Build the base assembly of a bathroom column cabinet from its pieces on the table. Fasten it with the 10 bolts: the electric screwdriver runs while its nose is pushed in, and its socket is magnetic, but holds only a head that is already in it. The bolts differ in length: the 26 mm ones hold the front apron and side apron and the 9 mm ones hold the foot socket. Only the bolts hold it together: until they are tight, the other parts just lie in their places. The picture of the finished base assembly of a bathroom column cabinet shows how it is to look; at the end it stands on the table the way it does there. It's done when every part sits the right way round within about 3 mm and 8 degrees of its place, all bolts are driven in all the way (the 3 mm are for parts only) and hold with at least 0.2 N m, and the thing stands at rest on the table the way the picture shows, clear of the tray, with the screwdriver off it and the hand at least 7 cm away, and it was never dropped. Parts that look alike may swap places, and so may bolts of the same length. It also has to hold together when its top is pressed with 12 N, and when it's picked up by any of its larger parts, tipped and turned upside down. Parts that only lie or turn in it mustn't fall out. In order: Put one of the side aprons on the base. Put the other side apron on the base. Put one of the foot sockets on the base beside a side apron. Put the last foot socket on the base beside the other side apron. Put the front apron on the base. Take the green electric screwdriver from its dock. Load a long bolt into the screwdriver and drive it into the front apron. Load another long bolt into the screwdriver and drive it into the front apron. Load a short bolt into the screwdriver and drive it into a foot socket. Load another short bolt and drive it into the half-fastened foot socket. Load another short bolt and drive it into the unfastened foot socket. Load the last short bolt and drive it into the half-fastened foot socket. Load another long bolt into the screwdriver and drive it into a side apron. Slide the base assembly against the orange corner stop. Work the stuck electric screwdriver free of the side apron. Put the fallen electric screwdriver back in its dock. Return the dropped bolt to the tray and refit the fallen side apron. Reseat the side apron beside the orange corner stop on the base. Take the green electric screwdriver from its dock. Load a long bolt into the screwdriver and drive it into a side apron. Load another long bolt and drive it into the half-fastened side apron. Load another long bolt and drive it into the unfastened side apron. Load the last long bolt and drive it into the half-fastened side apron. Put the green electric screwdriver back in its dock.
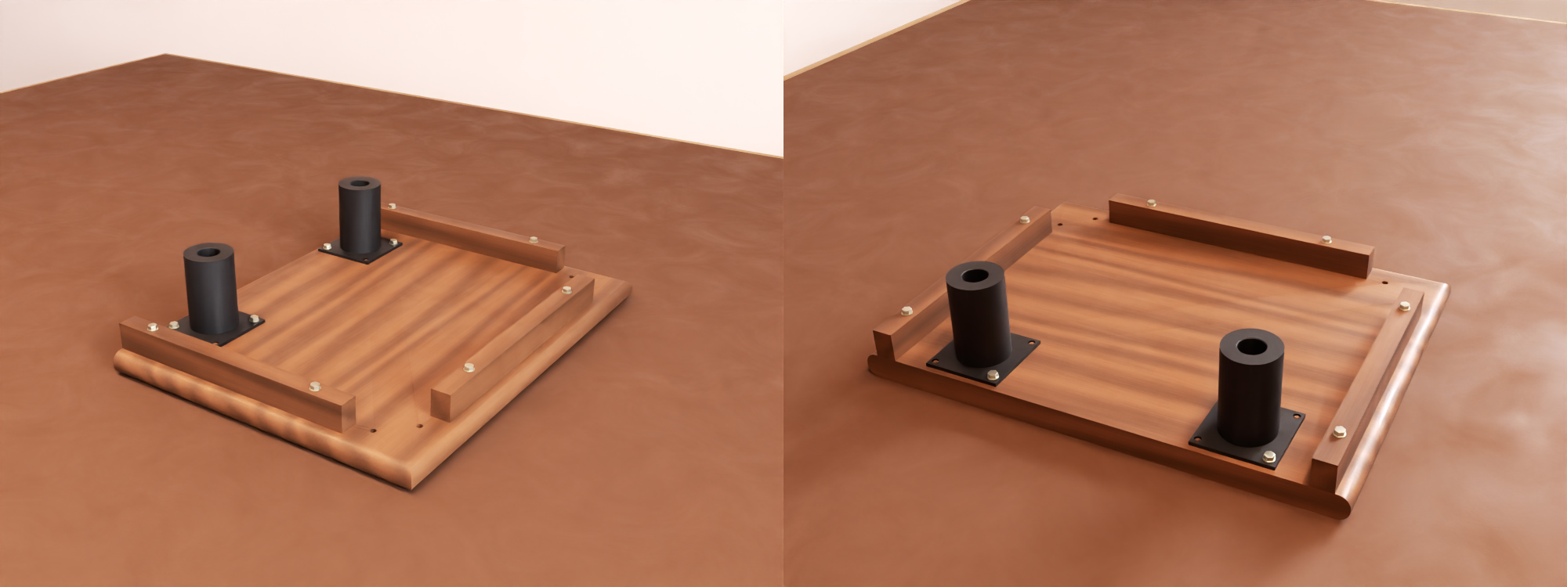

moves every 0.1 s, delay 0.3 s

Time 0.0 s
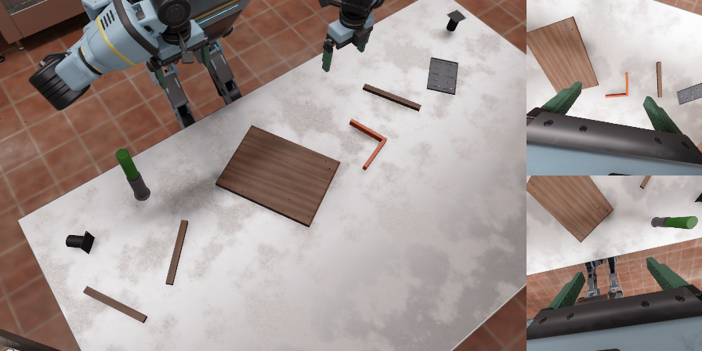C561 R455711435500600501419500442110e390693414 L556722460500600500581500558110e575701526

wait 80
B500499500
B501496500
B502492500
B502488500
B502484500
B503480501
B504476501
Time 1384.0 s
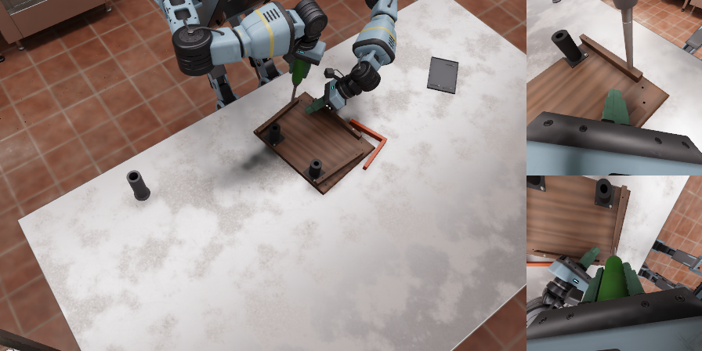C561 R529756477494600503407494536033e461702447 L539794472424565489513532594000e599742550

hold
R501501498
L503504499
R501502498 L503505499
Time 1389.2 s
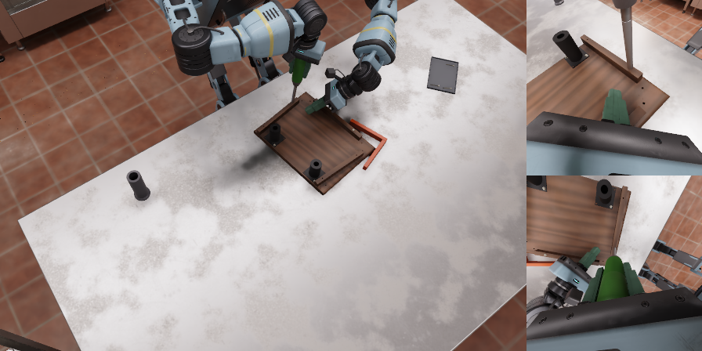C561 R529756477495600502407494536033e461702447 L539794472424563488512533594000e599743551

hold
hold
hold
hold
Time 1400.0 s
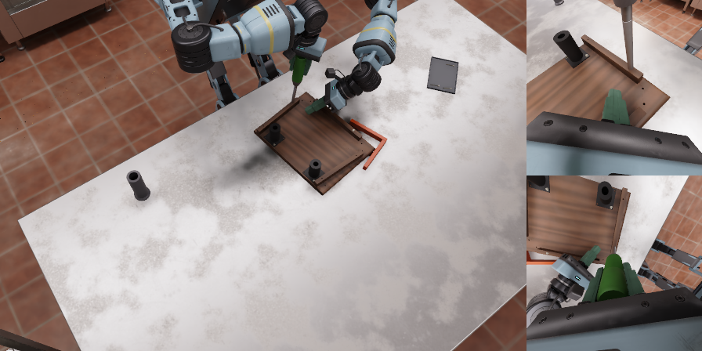C561 R529753477494600502407494536033e461700447 L539794471423563488512533594000e599743551

R500500499
hold
hold
hold
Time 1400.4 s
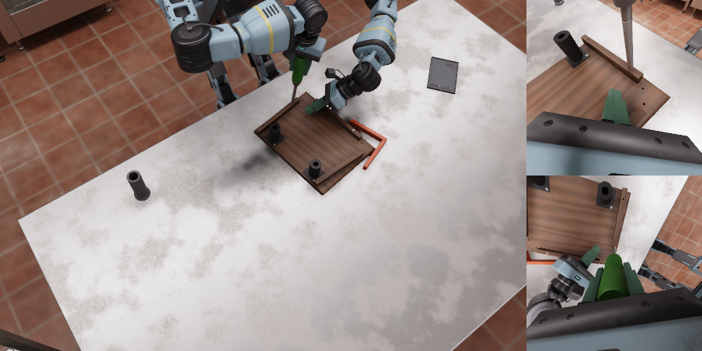C561 R529753477495600502407494536033e461700447 L539794471423563488512533594000e599743551

R500500498
hold
hold
hold
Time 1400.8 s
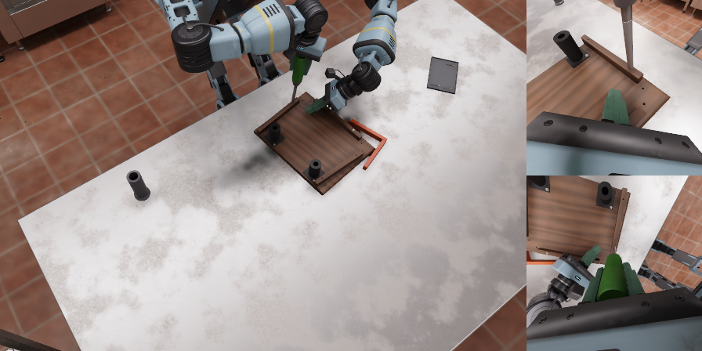C561 R529753478494600502407494536033e461700447 L539794471423563488512533594000e599743551

hold
hold
hold
hold
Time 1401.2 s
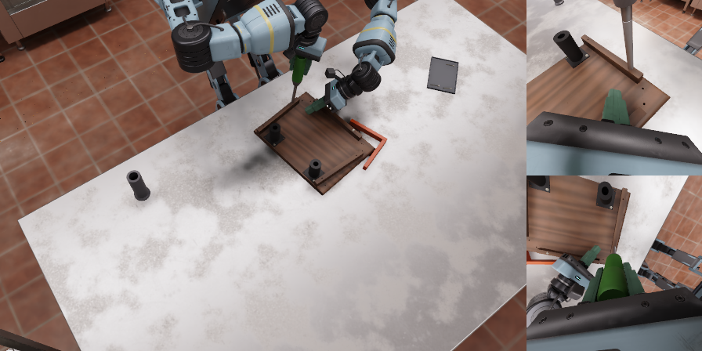C561 R529753477495600502407495536033e461700447 L539794471423563488512533594000e599743551

hold
hold
hold
hold
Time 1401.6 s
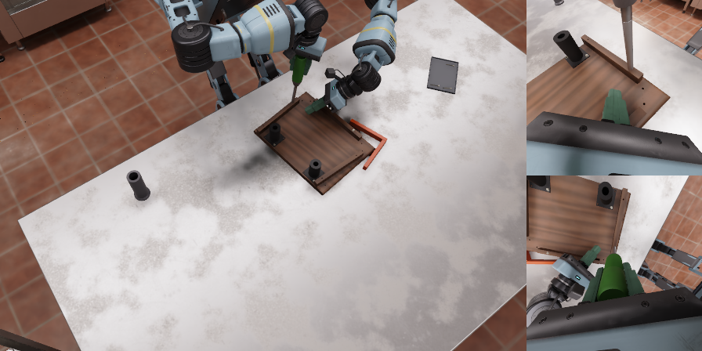C561 R529753477495600502407494536032e461700447 L539794471423563488512533594000e599743551

hold
hold
R499502498
hold
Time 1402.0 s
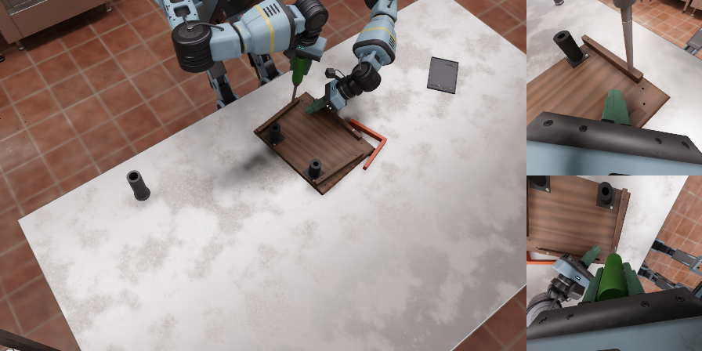C561 R529753477494600502407494536032e461700447 L539794471423563488512533594000e599743551

R500501499
hold
hold
hold
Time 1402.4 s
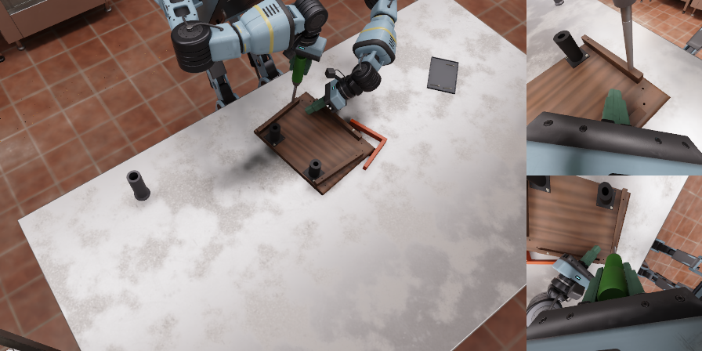C561 R529753477495600502407495536033e461700447 L539794471423563488512533594000e599743551

hold
hold
hold
hold
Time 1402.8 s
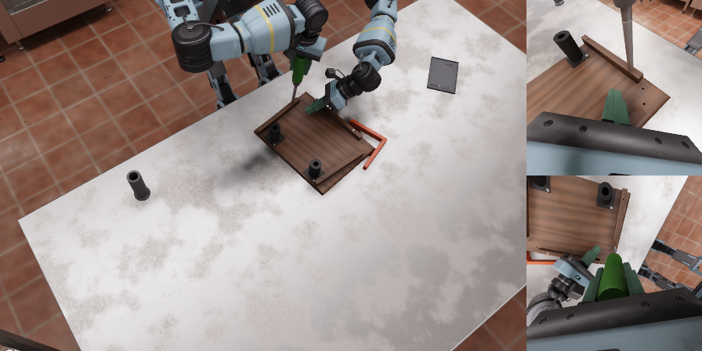C561 R529753478495600501407494536033e461700447 L539794471423563488512533594000e599743551

hold
hold
hold
hold
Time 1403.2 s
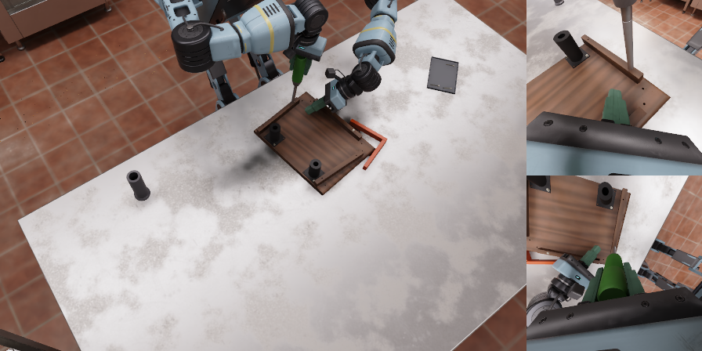C561 R529753477494600502407494536033e461700447 L539794471423563488512533594000e599743551

hold
hold
hold
hold
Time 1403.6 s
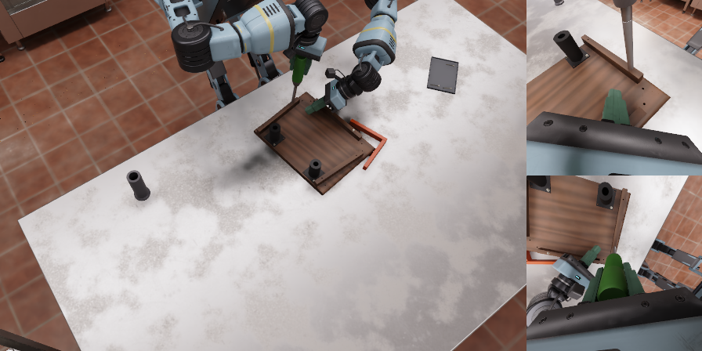C561 R529753477495600501407495536033e461700447 L539794471423563488512533594000e599743551

hold
hold
hold
hold
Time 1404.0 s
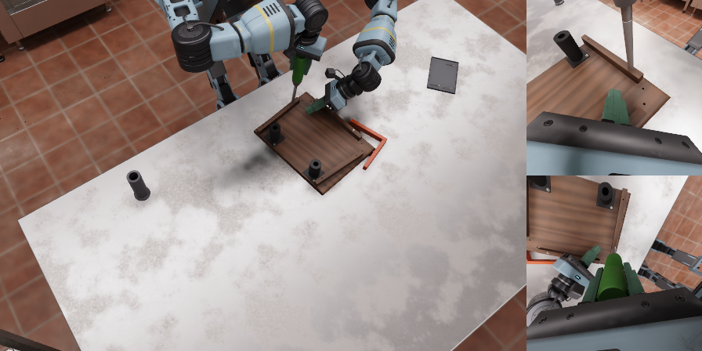C561 R529753477494600502407494536033e461699447 L539794471423563488512533594000e599743551

R500502498
hold
hold
hold
